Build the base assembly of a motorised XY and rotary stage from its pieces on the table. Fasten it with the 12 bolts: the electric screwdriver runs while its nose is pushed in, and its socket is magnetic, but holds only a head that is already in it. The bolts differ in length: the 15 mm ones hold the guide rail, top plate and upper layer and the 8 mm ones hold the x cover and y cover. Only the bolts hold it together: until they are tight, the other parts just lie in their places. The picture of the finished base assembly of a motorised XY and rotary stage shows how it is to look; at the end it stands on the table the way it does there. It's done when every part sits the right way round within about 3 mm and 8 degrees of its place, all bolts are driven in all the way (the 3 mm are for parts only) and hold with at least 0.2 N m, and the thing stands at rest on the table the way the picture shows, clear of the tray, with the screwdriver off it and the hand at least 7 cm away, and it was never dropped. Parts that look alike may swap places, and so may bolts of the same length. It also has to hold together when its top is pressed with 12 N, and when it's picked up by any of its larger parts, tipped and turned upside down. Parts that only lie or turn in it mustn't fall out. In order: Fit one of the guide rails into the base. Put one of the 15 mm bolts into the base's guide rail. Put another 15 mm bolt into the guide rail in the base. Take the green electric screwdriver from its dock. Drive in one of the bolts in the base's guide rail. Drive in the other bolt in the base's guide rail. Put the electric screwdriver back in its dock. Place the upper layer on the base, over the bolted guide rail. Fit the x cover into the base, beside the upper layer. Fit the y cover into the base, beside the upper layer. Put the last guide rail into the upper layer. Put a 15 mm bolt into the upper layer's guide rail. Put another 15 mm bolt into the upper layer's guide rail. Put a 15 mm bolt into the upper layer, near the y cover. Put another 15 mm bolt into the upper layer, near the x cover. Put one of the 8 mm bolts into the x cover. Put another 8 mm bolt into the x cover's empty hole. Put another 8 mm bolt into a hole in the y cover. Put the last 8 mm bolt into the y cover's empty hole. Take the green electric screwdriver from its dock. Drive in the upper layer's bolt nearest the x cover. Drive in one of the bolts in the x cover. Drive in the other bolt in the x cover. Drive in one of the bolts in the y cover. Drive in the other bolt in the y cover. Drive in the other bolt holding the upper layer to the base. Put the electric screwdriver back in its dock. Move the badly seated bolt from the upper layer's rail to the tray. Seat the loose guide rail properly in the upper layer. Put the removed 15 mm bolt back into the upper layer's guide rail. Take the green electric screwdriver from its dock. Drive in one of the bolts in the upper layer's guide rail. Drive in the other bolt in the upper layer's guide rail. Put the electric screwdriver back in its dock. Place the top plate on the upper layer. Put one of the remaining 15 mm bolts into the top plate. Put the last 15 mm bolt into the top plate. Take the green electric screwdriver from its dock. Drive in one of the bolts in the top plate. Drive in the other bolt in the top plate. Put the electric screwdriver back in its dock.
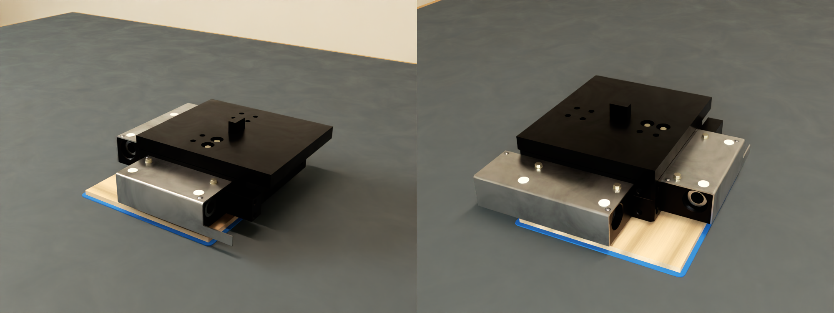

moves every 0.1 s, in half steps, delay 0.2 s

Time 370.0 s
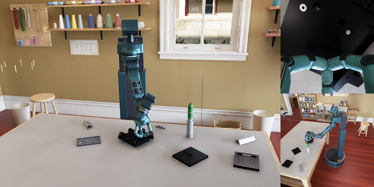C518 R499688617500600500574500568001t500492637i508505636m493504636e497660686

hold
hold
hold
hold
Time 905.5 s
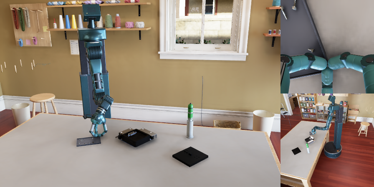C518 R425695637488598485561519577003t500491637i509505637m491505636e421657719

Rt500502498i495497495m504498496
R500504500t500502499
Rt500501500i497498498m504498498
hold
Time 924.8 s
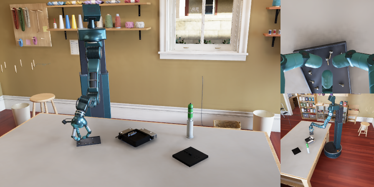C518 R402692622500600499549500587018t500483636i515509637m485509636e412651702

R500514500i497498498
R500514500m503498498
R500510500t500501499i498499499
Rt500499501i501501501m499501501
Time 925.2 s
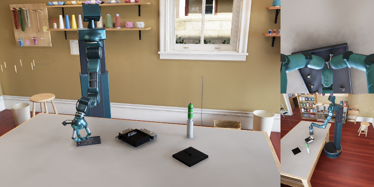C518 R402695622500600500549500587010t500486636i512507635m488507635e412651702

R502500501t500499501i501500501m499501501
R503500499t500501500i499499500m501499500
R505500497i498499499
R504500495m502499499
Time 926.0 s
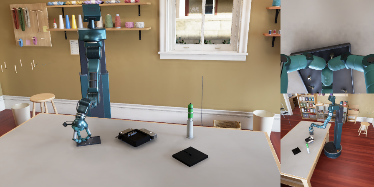C518 R403696622500600499549500587006t500488635i509505635m490506635e412651702

R503500499t500501500i499499500
R506500496t500501500m501499500
R509498492
R511498493t500501500i499499500
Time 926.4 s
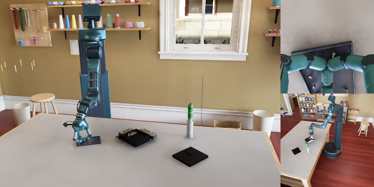C518 R404696621500600499549500587003t500489635i508505635m492505635e412651702

R511500493m501499500
R511500491t500501500
R509500492
Ri498499499m502499499
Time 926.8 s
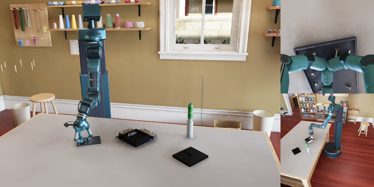C518 R405696620500600500549500587002t500490635i508504635m492505635e413650700

Ri499499499m501499499
Rt500499500i501501500m499501500
Rt500496501i504502501m497502501
Rt500495501i505503501m496503501
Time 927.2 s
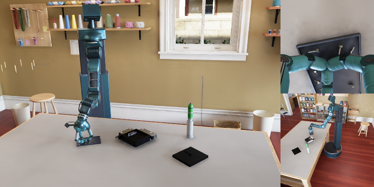C518 R407696619500600499549500587001t500490635i508504635m492505635e414650700

hold
Ri502501501
R500498500
R500494500m499501500
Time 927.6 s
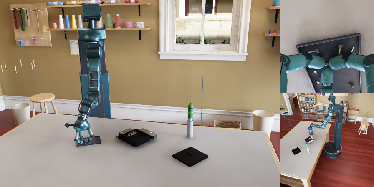C518 R407696619500600499549500587010t500486636i512507636m489507636e414650700

R500486500t500495500i504502500m495503500
R500480500t500492500i507504500m493504500
R500480500
R500488500
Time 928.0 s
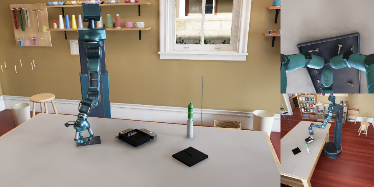C518 R407695619500600499549500587014t500484636i513508637m487508636e414650699

hold
hold
hold
hold
hold
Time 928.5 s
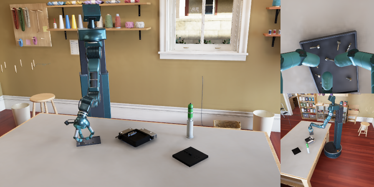C518 R407692619500600499549500587028t500477636i519511637m481511636e414649699

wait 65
R500498500
R500492500
R500486500
R500488500
hold
hold
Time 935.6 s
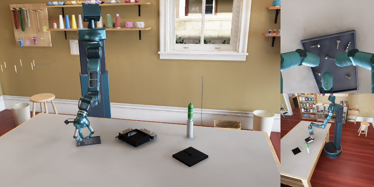C518 R407690619500600499549500587028t500477636i519511637m481511636e414649699

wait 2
R500496500
R500482500e501482498
R500464500e501462498
R501450498e500446500
R500448500e500444500
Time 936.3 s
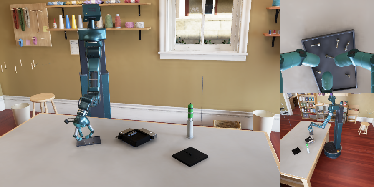C518 R407689619500600500549500587028t500477636i519511637m481511636e414648698

R500450500e500448500
R500462500e499458502
R500480500
hold
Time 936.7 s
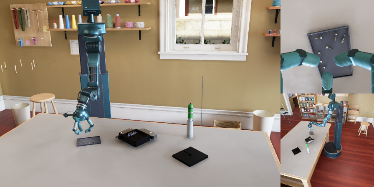C518 R407678619500600499549500587028t500477636i519511637m481511636e414638698

hold
hold
hold
hold
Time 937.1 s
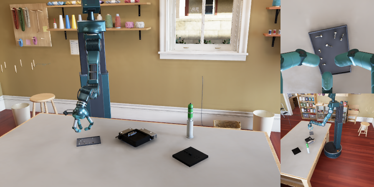C518 R407676619500600500549500587028t500477636i519511637m481511636e414635698

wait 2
R500500500500502500500
R499504504499512502500
R498508506499526504500t500501500i499499499
R497512510499542504500i499500500m501500500
R496514511498552506500
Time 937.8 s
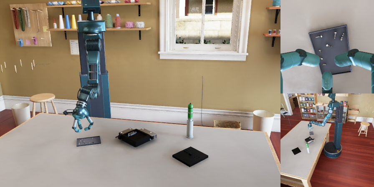C518 R406676619500600499552501585028t500477636i519511637m481511636e414635698

R494516513500560506500t500503499i497498499m503498499
R494518513499562508500t500505498i494497497m505497497
R492518512498564508500t500507496i491495494m508495495
R493518515498562508500t500504498i495497497m505497497
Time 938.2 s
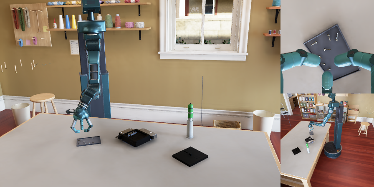C518 R405679621496600499578504563025t500479636i518511636m482510636e416634697

R493516515498564508500t500498502i503502503m497502503
R493516515500564506500m496503504
R494516513498562506500
R494518513498562508500t500500501i501501501
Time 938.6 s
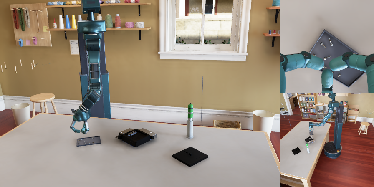C518 R404683624491600500597509522013t500484634i512507633m487507633e418632693

R494522513498558506500
R495524509500548506500
R496532505501530503500
R499532502499516502500
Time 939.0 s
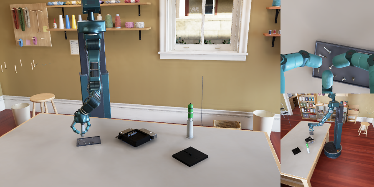C518 R402686627487599503597513479020t500482637i516509636m484509636e419627687

R499522502
hold
hold
hold
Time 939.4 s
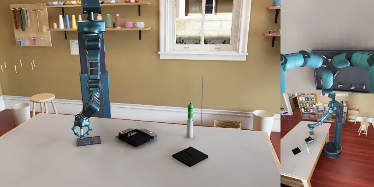C518 R402692628486599505592515465020t500482637i516509636m484509636e419623683

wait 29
Rt500503500i498499500m502499500
R500504500t500505500i496498500m504498500
R500510500t500504500i496498500
R501514498t500501499i498499499m502499499
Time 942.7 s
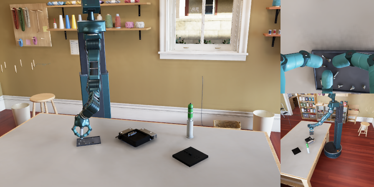C518 R402692628486599505592515465019t500483637i516509636m484509636e419623683

R503514499t500503498i496498497m504498498
R502512501i496498497
R502510501m503498498
Rt500502500m502499499
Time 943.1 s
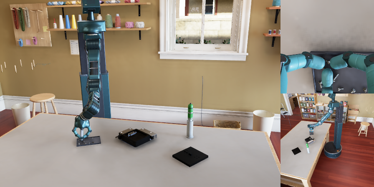C518 R402694628486599505592515465011t500487636i512507635m488507635e419622682

R500502500t500498502i502501503m498501502
hold
hold
hold
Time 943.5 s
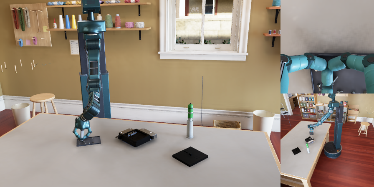C518 R402696628486599505592515465005t500489635i509505634m491505634e420622681

hold
R500502500
hold
R500504500
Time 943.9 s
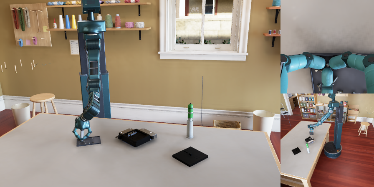C518 R402696628486599505592515465009t500487637i511506637m489507636e419622682

hold
hold
Rt500505500i496498500m504498500
hold
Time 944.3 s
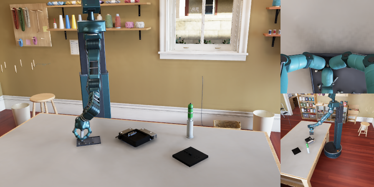C518 R402696628486599505592515465009t500487636i511506636m488507636e419622681

Rt500505500i496498500m504498500
Rt500504501i499500500m500500499
Rt500499501i498499499m502499499
Rt500500499i496498497m504498497
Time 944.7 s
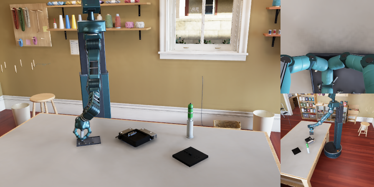C518 R402696628486599505592515465002t500493636i509505637m491505637e419622681

Rt500500499i495497496m505497497
Rt500502499i495497496m505497496
hold
hold
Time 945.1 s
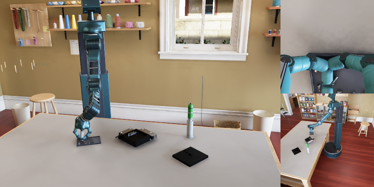C518 R402696628486599505592515465001t500493635i508505636m492505636e419622681

Rt500501500
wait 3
R500498500
R500494500
R500490500
R500490500
hold
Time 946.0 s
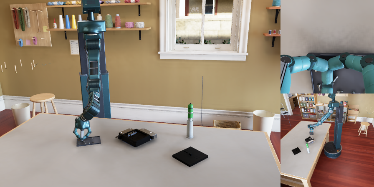C518 R402696628486599505592515465001t500493635i508505636m492505636e419622682

hold
Rm504498497
Rt500502499
hold
hold
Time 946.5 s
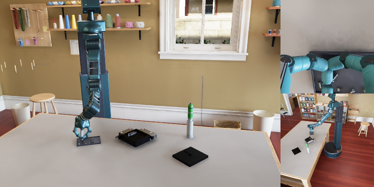C518 R402694628486599505592515465001t500493635i508505636m492505636e419623682

hold
R500494500501498498500
R498484499500494494500
R497482501499486489500
R495488503499478485500
R496494501498472480500
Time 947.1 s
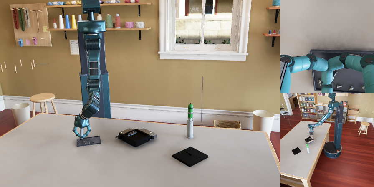C518 R402692628489599505594512468001t500493635i508505636m492505636e419623683

R496496501499470479500
R496496501499470479500t500502498
R496496501497468478500
R494496498497468476500
